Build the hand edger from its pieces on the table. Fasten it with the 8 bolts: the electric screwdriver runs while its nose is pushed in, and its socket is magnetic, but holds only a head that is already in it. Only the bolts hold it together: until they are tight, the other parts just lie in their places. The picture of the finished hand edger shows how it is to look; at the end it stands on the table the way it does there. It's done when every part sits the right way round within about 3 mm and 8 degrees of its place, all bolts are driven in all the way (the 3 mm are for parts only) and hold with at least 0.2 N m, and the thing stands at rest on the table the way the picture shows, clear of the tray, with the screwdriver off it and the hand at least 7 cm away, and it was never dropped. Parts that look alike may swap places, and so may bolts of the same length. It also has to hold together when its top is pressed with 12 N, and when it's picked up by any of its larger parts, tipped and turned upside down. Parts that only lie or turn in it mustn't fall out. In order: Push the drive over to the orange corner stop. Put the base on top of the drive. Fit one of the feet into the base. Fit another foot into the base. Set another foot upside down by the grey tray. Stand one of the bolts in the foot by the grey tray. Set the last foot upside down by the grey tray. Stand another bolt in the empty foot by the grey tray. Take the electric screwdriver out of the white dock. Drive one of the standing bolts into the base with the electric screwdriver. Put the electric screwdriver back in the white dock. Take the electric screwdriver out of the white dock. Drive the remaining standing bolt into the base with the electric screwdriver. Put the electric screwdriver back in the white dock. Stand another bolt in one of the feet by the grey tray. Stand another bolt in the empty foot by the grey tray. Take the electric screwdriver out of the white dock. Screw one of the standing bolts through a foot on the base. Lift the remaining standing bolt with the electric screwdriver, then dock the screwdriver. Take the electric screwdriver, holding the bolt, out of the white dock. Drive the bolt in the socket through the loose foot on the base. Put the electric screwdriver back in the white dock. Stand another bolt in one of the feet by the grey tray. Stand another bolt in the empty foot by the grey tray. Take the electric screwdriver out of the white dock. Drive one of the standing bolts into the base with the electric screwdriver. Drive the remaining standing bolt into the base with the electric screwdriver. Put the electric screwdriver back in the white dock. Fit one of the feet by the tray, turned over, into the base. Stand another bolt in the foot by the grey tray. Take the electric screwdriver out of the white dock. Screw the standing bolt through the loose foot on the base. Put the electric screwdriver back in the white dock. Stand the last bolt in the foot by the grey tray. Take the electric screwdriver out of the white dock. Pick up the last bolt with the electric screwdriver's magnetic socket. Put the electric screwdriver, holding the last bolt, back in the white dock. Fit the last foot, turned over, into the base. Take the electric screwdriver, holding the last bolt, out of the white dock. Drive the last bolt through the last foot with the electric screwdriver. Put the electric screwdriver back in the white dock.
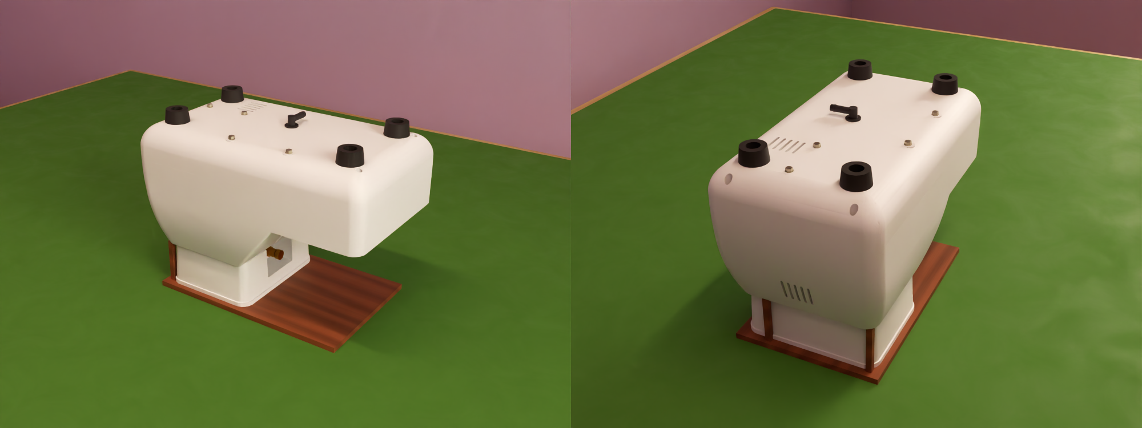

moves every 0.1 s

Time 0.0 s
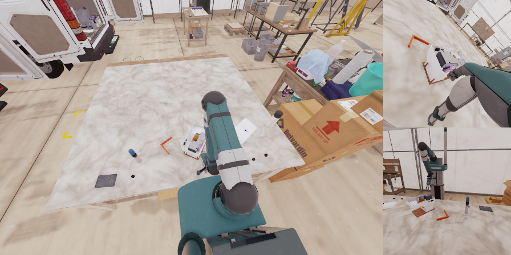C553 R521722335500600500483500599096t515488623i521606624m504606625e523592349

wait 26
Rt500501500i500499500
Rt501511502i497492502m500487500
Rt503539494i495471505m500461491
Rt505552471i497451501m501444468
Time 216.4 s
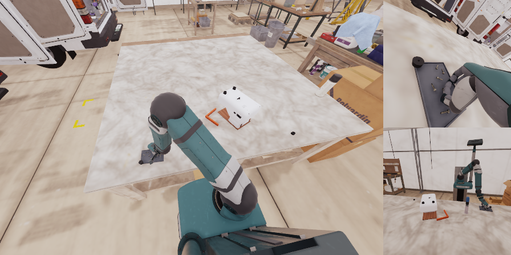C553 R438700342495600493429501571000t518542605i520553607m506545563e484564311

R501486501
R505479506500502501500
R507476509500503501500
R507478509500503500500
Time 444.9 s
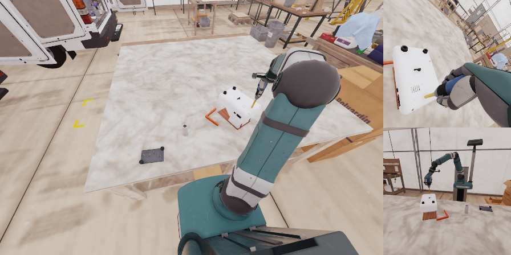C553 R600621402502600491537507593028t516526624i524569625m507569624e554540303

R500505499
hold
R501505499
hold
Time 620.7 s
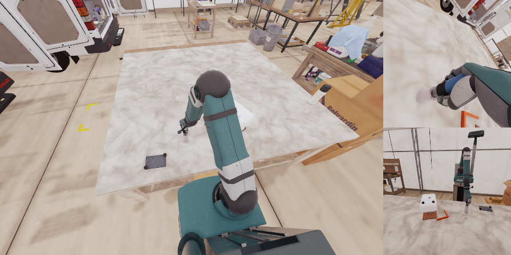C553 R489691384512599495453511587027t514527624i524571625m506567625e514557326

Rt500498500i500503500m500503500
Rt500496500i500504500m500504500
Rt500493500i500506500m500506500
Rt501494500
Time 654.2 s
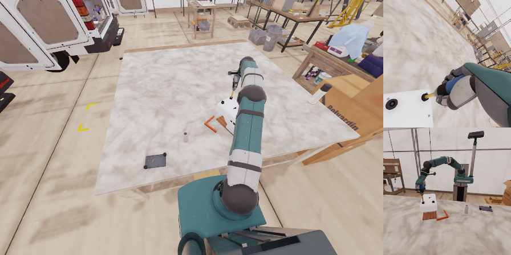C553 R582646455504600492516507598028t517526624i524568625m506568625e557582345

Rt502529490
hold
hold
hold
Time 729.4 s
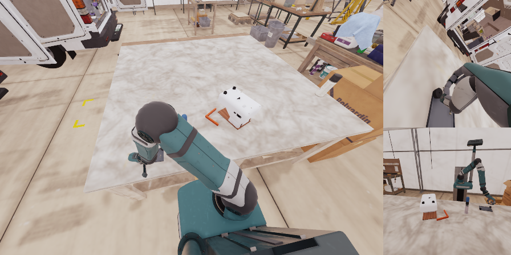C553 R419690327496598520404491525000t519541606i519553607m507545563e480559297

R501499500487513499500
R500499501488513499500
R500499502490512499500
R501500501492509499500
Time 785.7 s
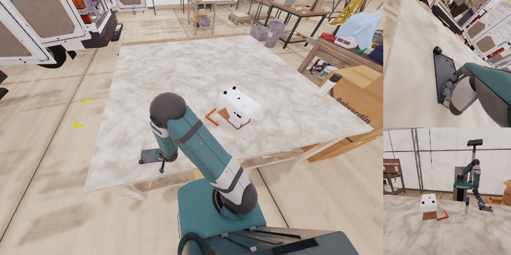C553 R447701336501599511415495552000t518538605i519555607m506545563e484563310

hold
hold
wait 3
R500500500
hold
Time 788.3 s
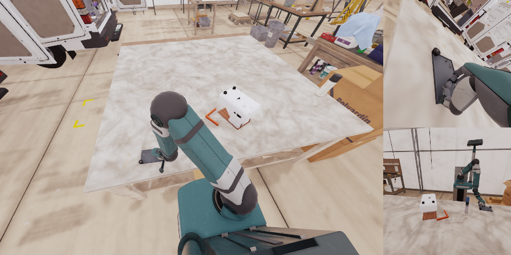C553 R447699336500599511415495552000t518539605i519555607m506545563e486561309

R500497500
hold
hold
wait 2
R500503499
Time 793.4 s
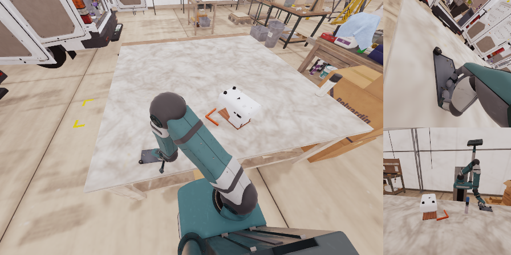C553 R447701336501599511415495552005t517533605i519560607m506545563e485562310

R500495499
R501488499
R501482499t500500501i499501500m500499504
R500479499m500498507
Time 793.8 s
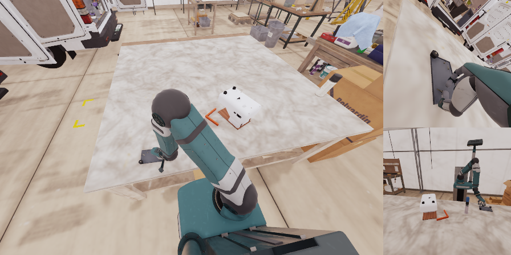C553 R448696335500599511415495552005t517532606i519560607m506545564e487558307

R499480500i499501501m500498508
R500483500m500500506
R500489501m500500502
Rm500500502
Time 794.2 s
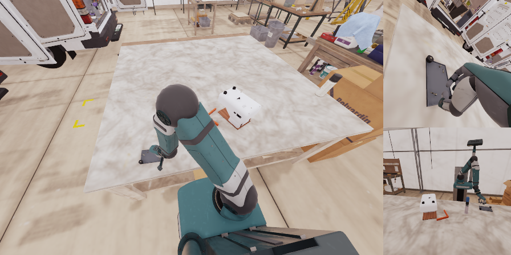C553 R447689335500599511415495552005t517532607i518562608m506543572e492553304

Rm500500502
hold
Rm500501502
hold
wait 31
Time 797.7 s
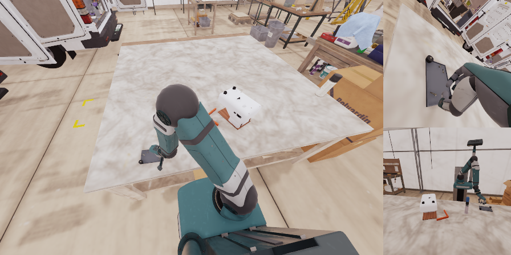C553 R447689335500599511415495552005t517532607i518562608m506544574e492553304

R501502500498503501500
R501503501496507503500t500501499
R501505502494511505500t501503499i501497499m500500499
R502507502493513507500t501504498i501496498m500500497
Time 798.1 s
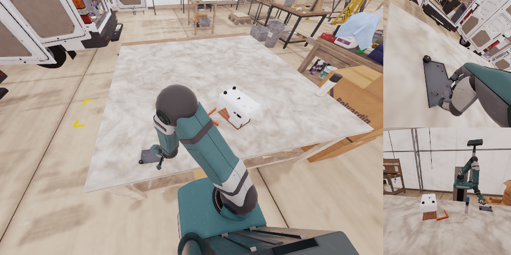C553 R448691336496600504422494562003t518534606i519560608m506544574e491554305

R503508503492514507500t501505498i501495498
R503508503492515507500t500502499i500498499m500500497
R502508502492515508500t500503499i500497499m500500497
R503508502492515508500t500501500i500499500m500500497
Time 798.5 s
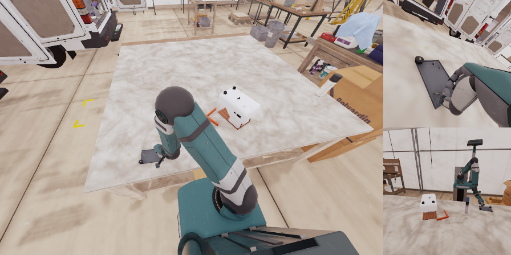C553 R448694336484598494439495579000t518538604i519556606m506544570e490557308

R504508502492515508500t500502499i500498499m500500497
R504508502492514507500t500501500i500499500m500500497
R503508502493512506500t500502500i500498500m500500497
R502507502495510505500t500503500i500498500m500500497
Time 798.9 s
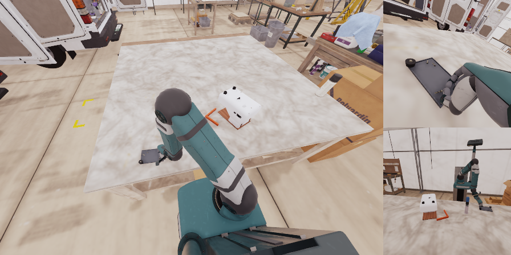C553 R449697337472595487456499590000t518540604i519554606m507544566e488561312

R501507501497506504500i500497499m500500497
R500507500498503502500t500503499m500501498
R498505499499500500500i500497499m500501498
R496503497500498500500
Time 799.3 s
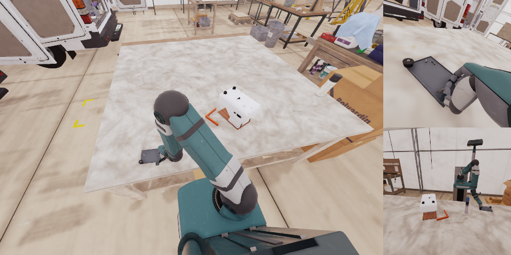C553 R448700336469594486459500591000t518541604i519553606m507545563e486564313

R494501497t500503499
R494499497500498500500
R495495498i500497499
R497492499501498500500
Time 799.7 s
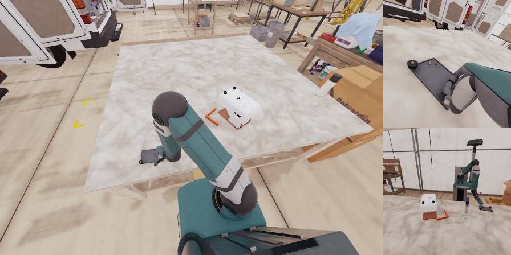C553 R446699335469594485457500590000t518541605i519553606m507545563e486563312

R499491500502496497500
R500490502503493495500
R499489504505490493500
R499488505506488491500
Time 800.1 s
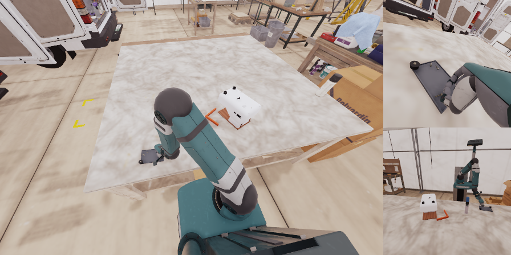C553 R446695337479597488446499584000t518541605i519553606m507545563e488559309

R500488506506487490500
R500489505506487491500
R500492503505490493500
R500495502503493496500
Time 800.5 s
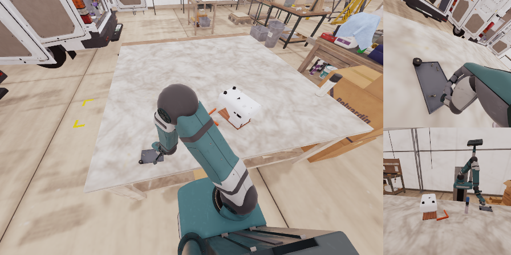C553 R447691339492599493434500575000t518541605i519553606m507545563e492555307

R500498501501497498500
hold
hold
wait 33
R501500500501499500500t501506498i501495498m500500501
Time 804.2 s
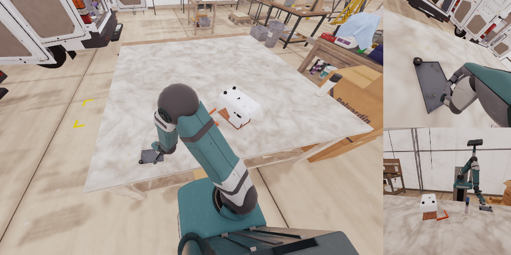C553 R447690339494600494432500573000t518541605i519553606m507545563e492554306

R500501499502497499500t502511494i502490495
R500503498503494498500t502511493i502490494
R499504497506491497500t501506496i501494497m500500502
R499506495507489497500t500498499i500503500m500499507
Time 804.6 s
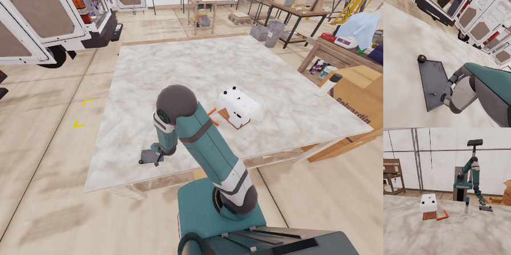C553 R447691338497600499426498567000t518542605i519552606m507545564e491555307

R499508494508488497500t500493501i499507501m500499509
R499508493508487496500t500492501i499508501
R499507494508488496500i499506501m500500505
R499507495507489497500t499496501i499504501
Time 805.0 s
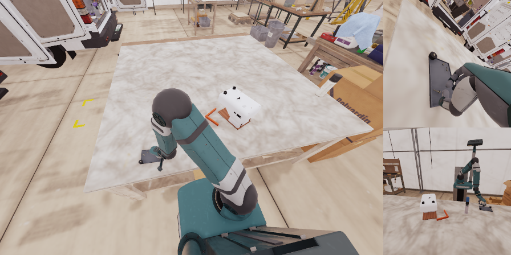C553 R446695336502599512413495550003t518534606i518560607m507544574e488557307

R499508496506491497500
R499508497504494498500t500499500
R500509499502497499500
R500509500
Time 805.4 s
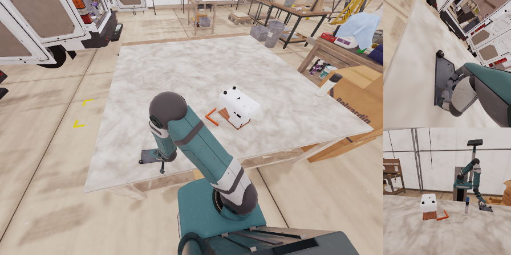C553 R446699336503598517410495542005t518533606i518562608m507544574e485561308

R500506501
R500502500
hold
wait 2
R500500499
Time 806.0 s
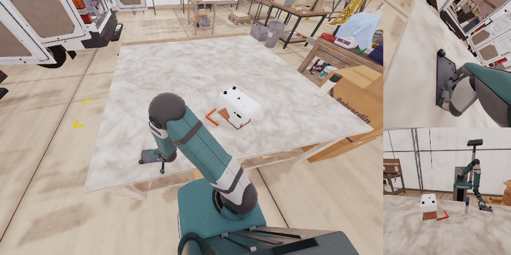C553 R446700336503598517410495542005t518533606i518562608m507544574e484562308

R500500498
R500500498
hold
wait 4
R500501500
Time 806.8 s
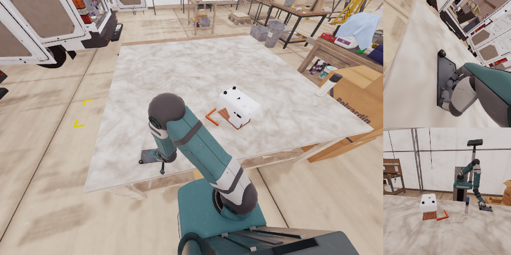C553 R446700335503598517410495542005t518533606i518562608m507544574e484562308

hold
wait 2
R500501500
hold
hold
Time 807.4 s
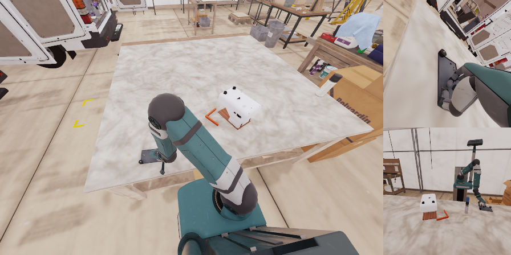C553 R446700335503598517410495542005t518533606i518562608m507544574e484562308

Rt500501500i500499499
Rt500503499i500497498m500500498
Rt500504498i501496498m500500497
Rm500500497
Rt500502499m500500497
Ri500498500m500500497
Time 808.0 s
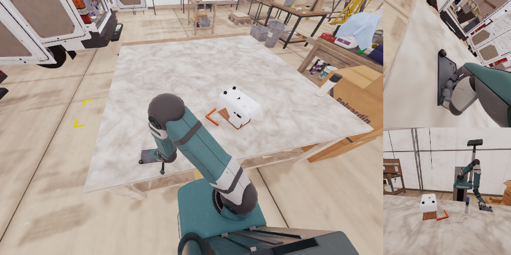C553 R446700335503598517410495542000t518537604i519558606m507544570e484562308

R500501500t500501500m500500497
Rt500502500i500498500m500500497
Rm500500497
Rt500502500i500498500m500500497
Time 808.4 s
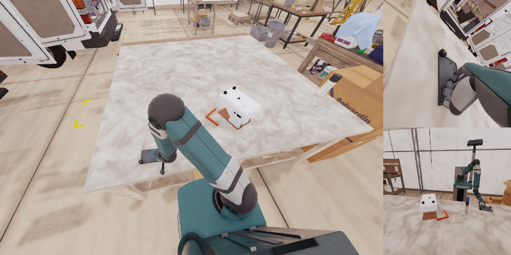C553 R446701335503598517410495542000t518538604i519556606m507544567e484563308

Rm500500497
Rt500502500
R500501500t500502500i500498500m500501498
hold
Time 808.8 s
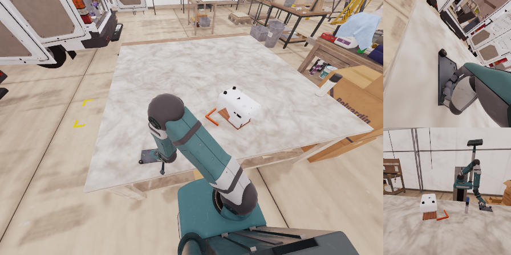C553 R446701335503598517410495542000t518540605i519554606m507544564e484563309

Rt500502500
Ri500498499
R500501500t500503499
Ri500497499
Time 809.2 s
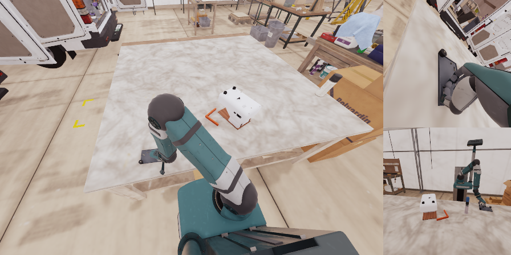C553 R446701335503598517410495542000t518540605i519554607m507545563e483563309

hold
hold
hold
hold
R500502500
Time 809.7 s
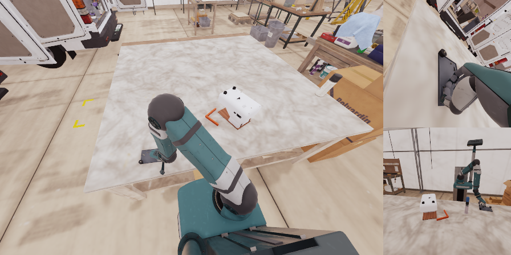C553 R446701335503598517410495542000t518540605i519554607m507545563e483563309

hold
hold
hold
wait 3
R501501500
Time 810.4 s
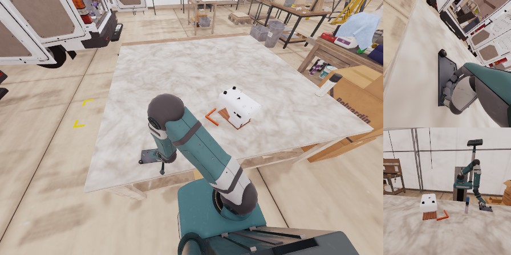C553 R446701335503598517410495542000t518540605i519554607m507545563e483563308

R500498500
R500496500
R500494500
R500494500
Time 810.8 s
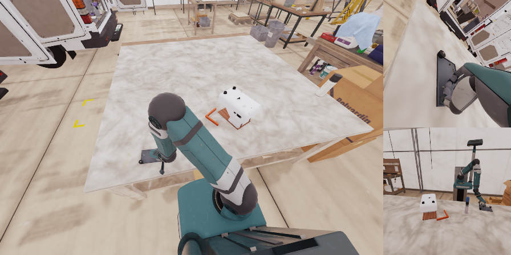C553 R446699335503598517409495542000t518541605i519554607m507545563e484562308

R500497499500500500500
R500499499
hold
Ri501497498
hold
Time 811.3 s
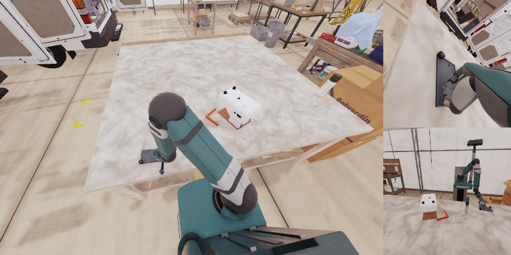C553 R446698335503599517409495542000t518541605i519554607m507545563e485561307

R501497501
R502491503
R503487509501500499500
R505489522502501498500
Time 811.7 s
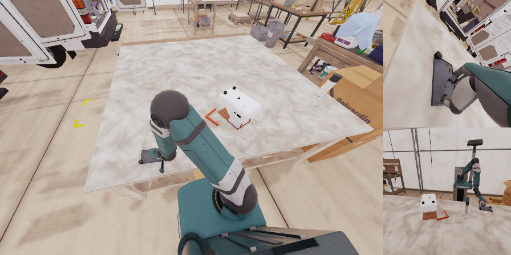C553 R446696336503598517410495542000t518541605i519554607m507545563e487558307

R508492532502502496500
R511494535502503495500t501503499
R511494532502502496500
R509494524502501497500
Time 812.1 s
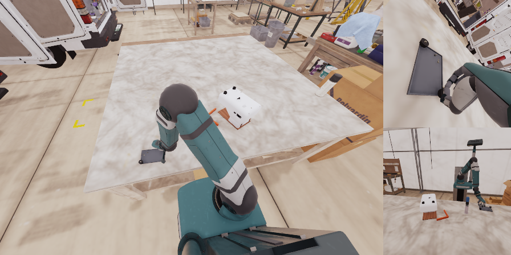C553 R450693348509598520411499545000t518541605i519554607m507545563e492557311

R507496515
R504497508501501499500
hold
hold
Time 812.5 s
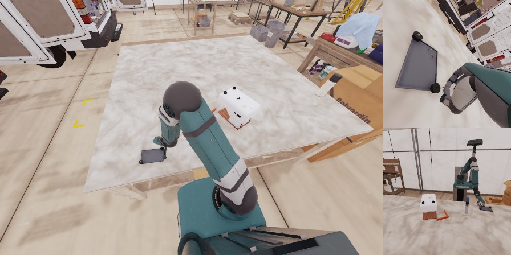C553 R452691354512597521411501546000t518541605i519554607m507545563e494556312

hold
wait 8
R500500500501499500500
R499500500503497500500
R499500499505494499500
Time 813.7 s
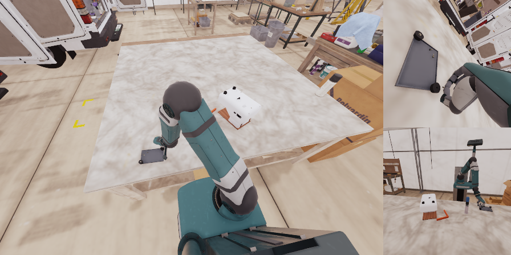C553 R452691354511596525410499543000t518541605i519554607m507545563e494556312

R499500498508491498500
R499501498510488497500
R499501498512487497500
R499501498513487497500
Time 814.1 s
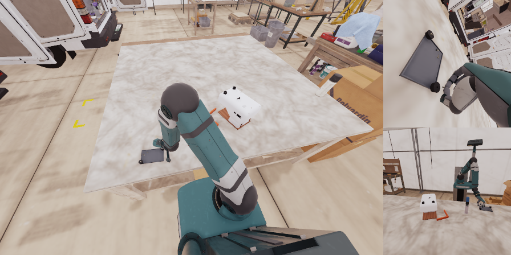C553 R451691354510592539404498529000t518541605i519554607m507545563e493557312

R499501498513488497500
R499502498513488497500
R499502499513488497500
R499502499514488496500
